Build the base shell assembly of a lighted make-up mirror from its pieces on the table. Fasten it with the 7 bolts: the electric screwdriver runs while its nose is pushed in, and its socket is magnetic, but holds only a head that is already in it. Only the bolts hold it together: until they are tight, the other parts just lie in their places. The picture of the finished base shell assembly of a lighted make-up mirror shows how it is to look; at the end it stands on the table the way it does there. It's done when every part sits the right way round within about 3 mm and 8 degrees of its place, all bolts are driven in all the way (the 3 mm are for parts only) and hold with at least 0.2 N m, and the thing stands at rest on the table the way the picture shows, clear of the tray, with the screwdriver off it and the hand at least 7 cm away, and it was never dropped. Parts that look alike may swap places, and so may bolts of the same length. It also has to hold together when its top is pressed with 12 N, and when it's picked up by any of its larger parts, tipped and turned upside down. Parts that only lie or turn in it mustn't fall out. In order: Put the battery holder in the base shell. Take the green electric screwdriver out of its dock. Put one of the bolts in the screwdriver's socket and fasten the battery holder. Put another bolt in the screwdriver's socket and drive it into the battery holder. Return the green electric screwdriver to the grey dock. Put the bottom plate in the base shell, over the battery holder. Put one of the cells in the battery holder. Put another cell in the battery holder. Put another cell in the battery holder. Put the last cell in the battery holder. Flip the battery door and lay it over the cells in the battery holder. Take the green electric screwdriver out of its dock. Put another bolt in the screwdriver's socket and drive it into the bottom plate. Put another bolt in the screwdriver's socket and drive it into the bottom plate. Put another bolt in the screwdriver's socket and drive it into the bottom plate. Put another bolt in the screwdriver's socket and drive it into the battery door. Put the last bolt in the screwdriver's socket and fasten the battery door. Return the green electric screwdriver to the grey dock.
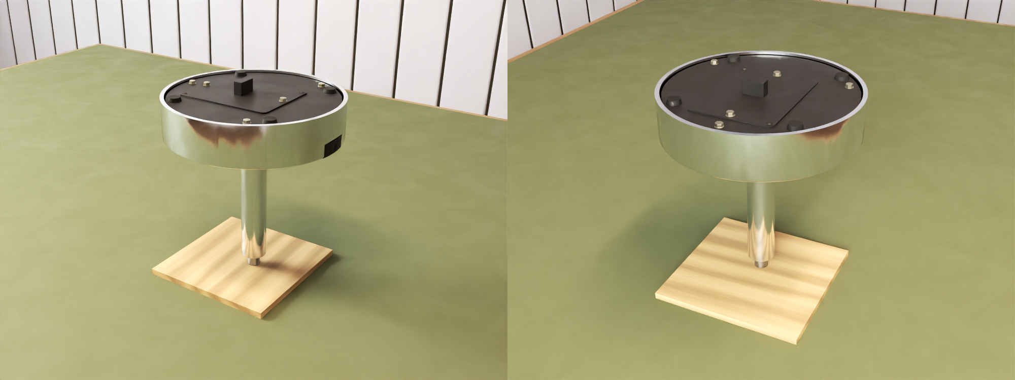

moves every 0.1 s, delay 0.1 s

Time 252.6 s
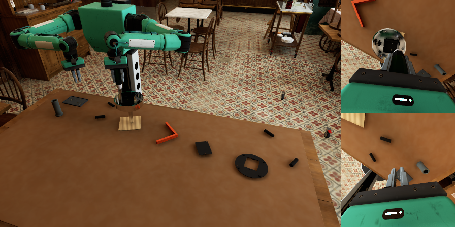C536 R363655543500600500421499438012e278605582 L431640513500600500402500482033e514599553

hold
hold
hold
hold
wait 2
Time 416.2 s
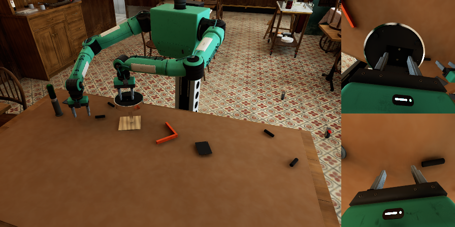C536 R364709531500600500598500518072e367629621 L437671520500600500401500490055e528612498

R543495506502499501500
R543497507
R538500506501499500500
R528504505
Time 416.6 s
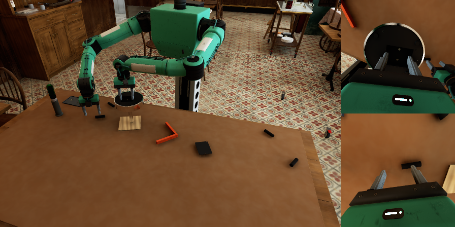C536 R381708533499600502598501519072e367631621 L437671520500600500401500490055e528612498

R516508503
R506510502
hold
R501501500
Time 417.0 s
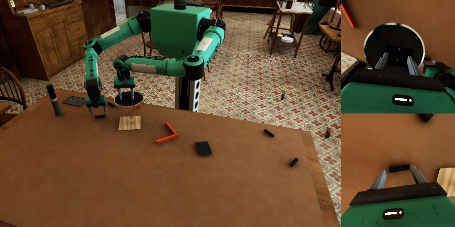C536 R387712534499600503598500520072e368633620 L437671520500600500401500490055e528612498

hold
hold
hold
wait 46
R502499501498500500500
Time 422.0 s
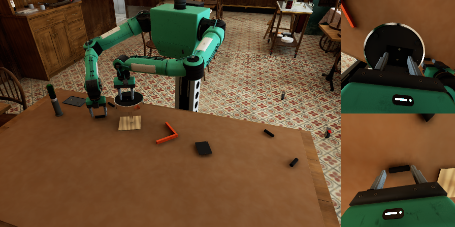C536 R386712534499600503598500520072e368633620 L437671520500600500401500490055e528612498

R503499501496500499500
R503500502496500499500
hold
R502500501
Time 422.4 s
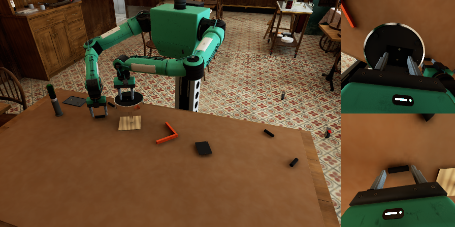C536 R387712534500600498598500520072e367633623 L437671520500600500401500490055e528612498

R502499500500500500460
R501499500500500500460
R501499501500500500460
R501499501500500500490
R501499501500500500490
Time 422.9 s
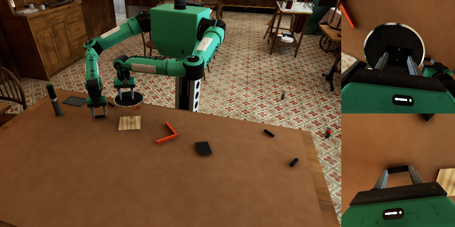C536 R387712534501600498598500520059e368633623 L437671520500600500401500490055e528612498

R501499500500500500490
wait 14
R501498501
R501492501
R501485500
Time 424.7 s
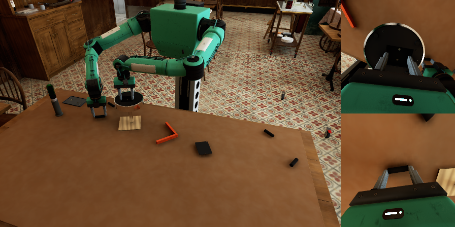C536 R387711535501600498598500520059e367632623 L437671520500600500401500490055e528612498

R501482500
R501483500
R500488500
hold
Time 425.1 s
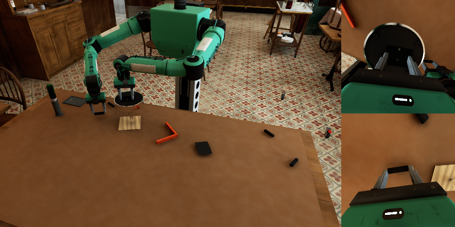C536 R387705534501600498598500520059e366630624 L437671520500600500401500490055e528612498

hold
hold
hold
hold
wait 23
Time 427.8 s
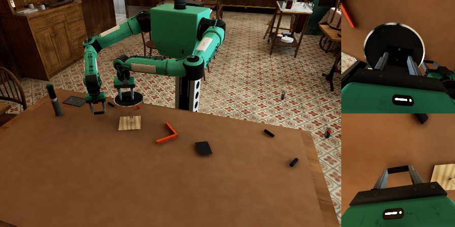C536 R387705534501600498598500520059e366630624 L437671520500600500401500490055e528612498

hold
hold
hold
hold
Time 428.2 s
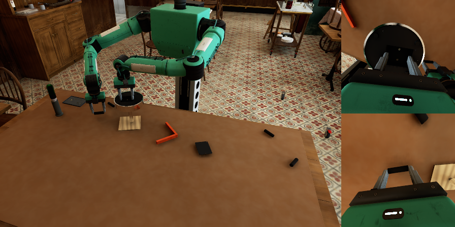C536 R387705534501600498598500520059e366630624 L437671520500600500401500490055e528612498

hold
hold
hold
hold
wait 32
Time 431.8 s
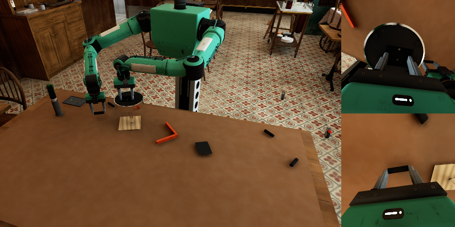C536 R387705534501600498598500520059e366630624 L437671520500600500401500490055e528612498

hold
hold
hold
hold
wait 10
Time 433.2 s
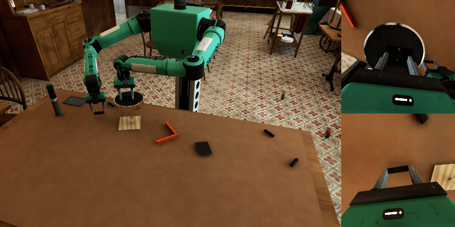C536 R387705534501600498598500520059e366630624 L437671520500600500401500490055e528612498

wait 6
L501499500500500500489
hold
hold
R502495501500501501500 L502495501
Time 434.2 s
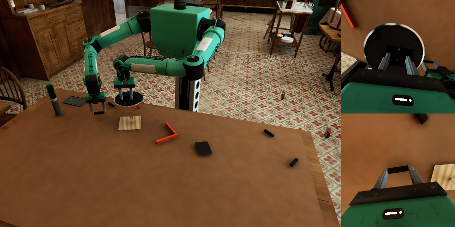C536 R387705534501600498598500520059e366630624 L437671520500600500401500490044e528612498

R501499501500500500500 L501499501
L501501500
R501501500
hold
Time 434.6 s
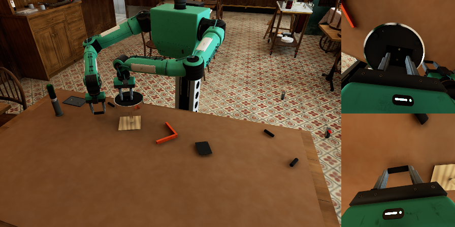C536 R387705534501600499598499520059e366630624 L437671520500600500401500490044e527612498

hold
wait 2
R501496501 L502497501
R502490500500502501500 L502491501
R503481499499506501500 L506483499500501500528
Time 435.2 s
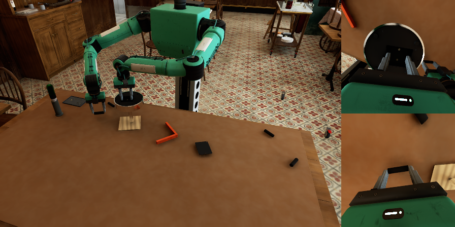C536 R387704534501600498598500520059e366629624 L437671520500600500401500490044e528611498

R506469498499515500500 L516477491500503500500
R509458497498523499500 L528475483500504500500
R513451495498529499500 L540478480500506500500
R517450496498532498500 L547482480501508500500e545489486
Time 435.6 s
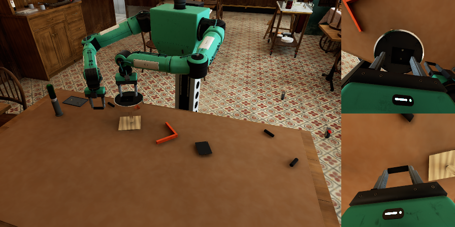C536 R389690533500600496600499494059e364625624 L445662515500600500400500494072e538607494

R521450495498533498500 L551488481501509500500
R526453495498533497500 L552494484500509500500
R533456493499533497500 L554499486500509500500
R538462492499533497500 L555501488500509500500
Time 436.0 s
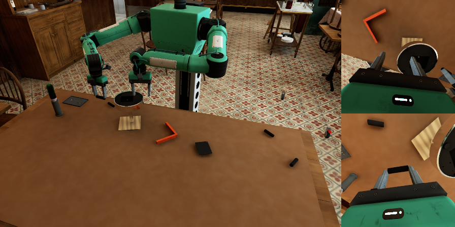C536 R399670531501600492585495448059e365621620 L466658507500600500400500508072e561605490

R544470490498533497500 L556503490500509499500e554498500
R548480489498533496500 L554505492500508499500
R551492488498533496500 L554507493500508500500
R551502488498532496500 L553510494500508500500
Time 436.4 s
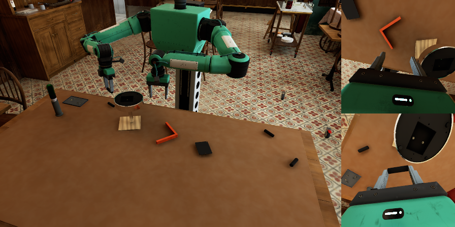C536 R418659526501599489550490414059e370623607 L489659503500600500402500520072e585605491

R548510489498529496500e520515471 L553512495500509499500
R540513490498524496500 L552512496500509499500
R527511493499515497500 L552512498500508500500e550498519
R515507497500507498500e509507491 L551512499500508500500
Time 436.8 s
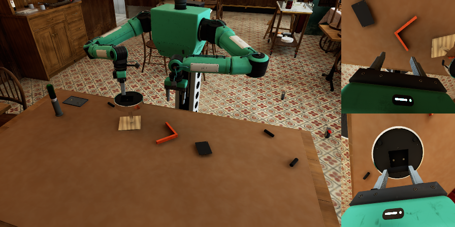C536 R437663521501599486513486402059e378630597 L512665501500600500406500533072e608605498

R506503500 L552512499500509500500
R501500501499501500500 L552512500500509499500
L553515501500509499500
L552515501500508500500
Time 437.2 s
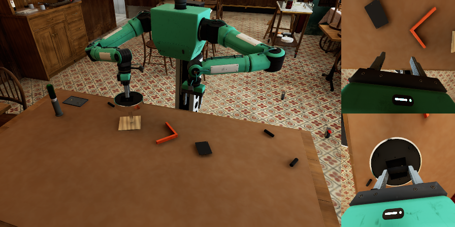C536 R439665521502599486509485401059e378630597 L534671500500600500411500545072e629604511

L552516502500508500500
L552517503500509500500
L551516505500509499500
L549516506500508499500
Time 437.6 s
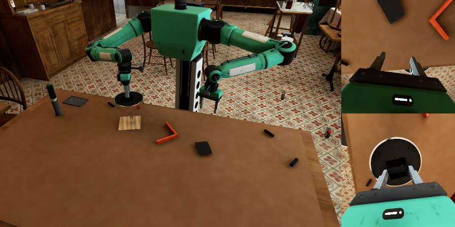C536 R439664520502599486509485402059e378630597 L559679501500600500418500558072e646600528

L549517507500508500500
L550518508500508500500
L550518508499509500500
L550519508499509500500
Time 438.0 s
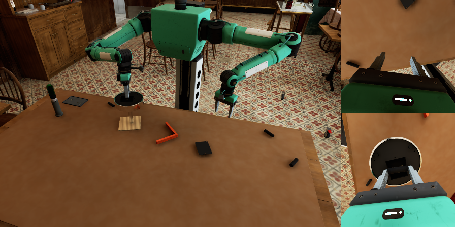C536 R439664520502599486509485402059e378630597 L578686503500600500425500566072e656595544

L549520511500508500500
L548521513500508499500
L547522515500509499500e509489525
L547521516500509500500
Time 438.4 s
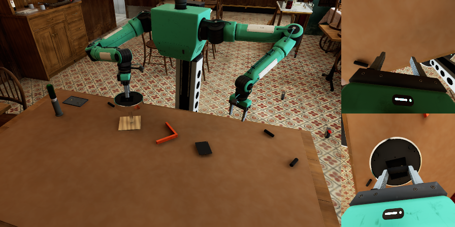C536 R439665520502599486509485402059e378630597 L602697509500600500436500577072e661588557

L546520517500508500500
L545519519499508500500
L541518520499508500500e503491515
L535516521500506500500
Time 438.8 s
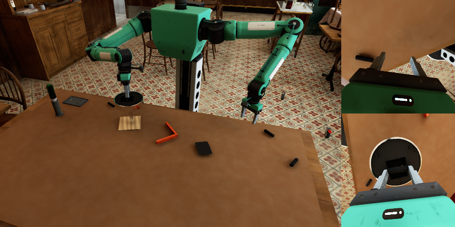C536 R439664520502599486509485402059e378630597 L619705515500600500445500583072e663583565

L523511516500504500500
L514507512
hold
hold
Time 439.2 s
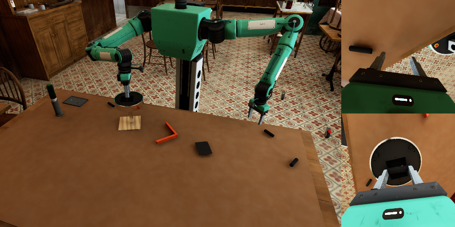C536 R439665520502599486509485402059e378630597 L628709521499600500449500586072e663581567

hold
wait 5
L500499502
hold
hold
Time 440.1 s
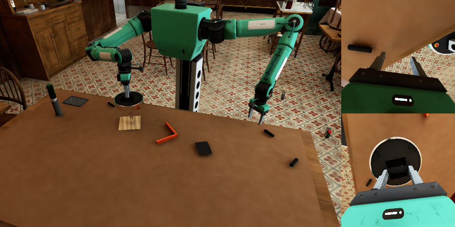C536 R439665520502599486509485402059e378630597 L628709521500600500449500586072e663581567

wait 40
R500500501
R500504501
R500507501499499500500
R500508501
R499506501
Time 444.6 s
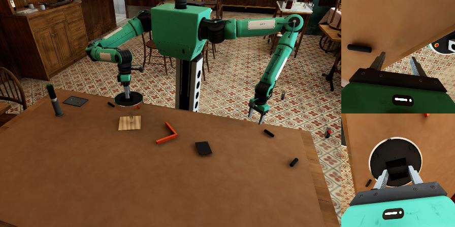C536 R439667520502599485510485402059e379631597 L628709521500600500449500586072e663581567

hold
R499500502
hold
R499501502501500500500
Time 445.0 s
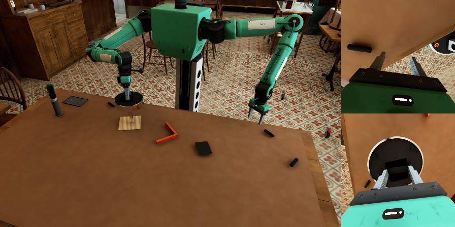C536 R439668520502599485510485402059e379631598 L628709521500600500449500586072e663581567

R499502502505500500500
R500503501508500501500
R501502500508500501500
R500501501507500501500
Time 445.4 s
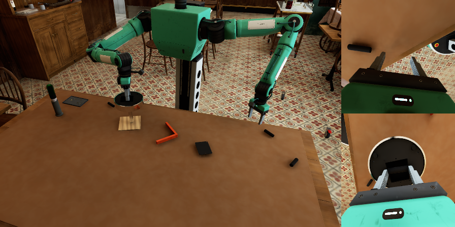C536 R439670520501600496510496401059e381631594 L628709521500600500449500586072e663581567

R500500501505500501500
R500501501503500500500
R500501501502500500500
hold
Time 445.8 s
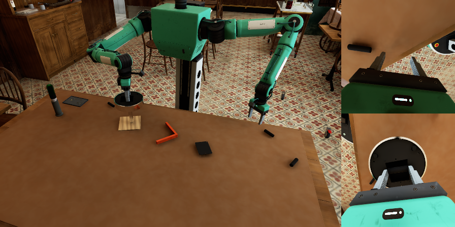C536 R439669520500600500510500401059e382630592 L628709521500600500449500586072e663581567

hold
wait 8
R499500502498500499500
R499498502494500499500
R499494502490500499500
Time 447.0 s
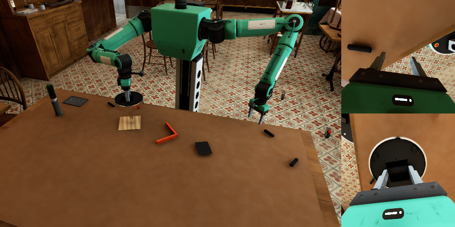C536 R439669520501600496510496401059e381631593 L628709521500600500449500586072e663581567

R500491501489500499500
R500492501492500499500
R500497501496500499500
R500499501
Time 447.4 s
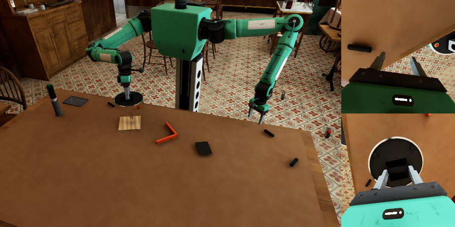C536 R439667520502599485510485402059e379631597 L628709521500600500449500586072e663581567

hold
hold
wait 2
R499503501
R499506501
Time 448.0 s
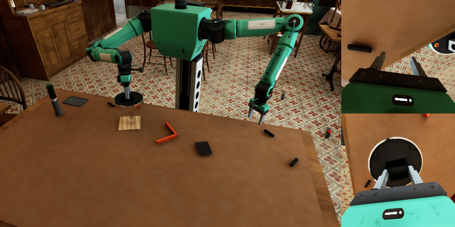C536 R439667520502599485510484402059e378631598 L628709521500600500449500586072e663581567

R500505502
hold
R500500503
R499500504
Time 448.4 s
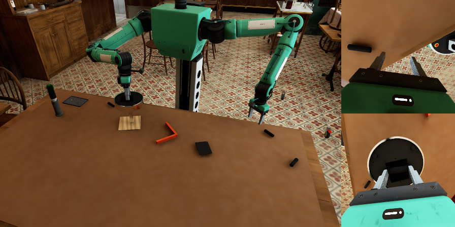C536 R439669520502599485510484402059e379632598 L628709521500600500449500586072e663581567

R499501503503500501500
R499502501507500501500
R500503501509500501500
R500502501508500501500
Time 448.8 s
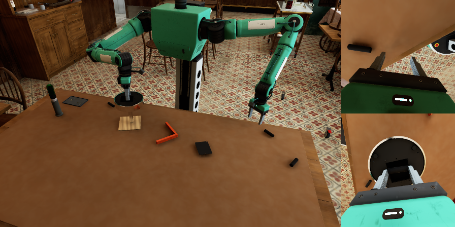C536 R439670521501600493510493401059e380631595 L628709521500600500449500586072e663581567

R500501502506500501500
R500499502504500500500
R500499502502500500500
hold
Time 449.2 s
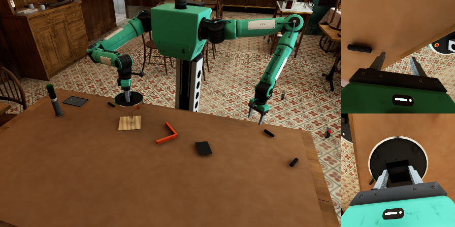C536 R439670521500600499511499401059e382631593 L628709521500600500449500586072e663581567

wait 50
R499500502
R499501502
hold
R499501502
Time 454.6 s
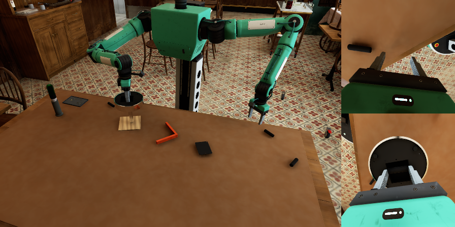C536 R439671521500600500511500401059e382631593 L628709521500600500449500586072e663581567

hold
hold
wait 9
R499501502500500500515
R499501502500500500509
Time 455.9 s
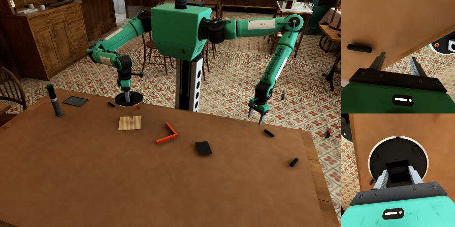C536 R439671521500600500510500401071e382631593 L628709521500600500449500586072e663581567

hold
hold
hold
hold
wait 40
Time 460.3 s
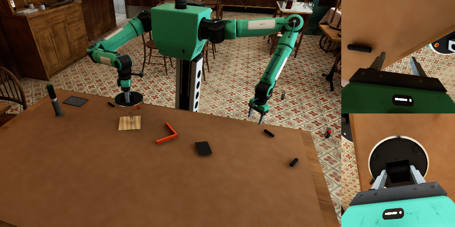C536 R439671521500600500510500401068e382631593 L628709521500600500449500586072e663581567

hold
hold
hold
hold
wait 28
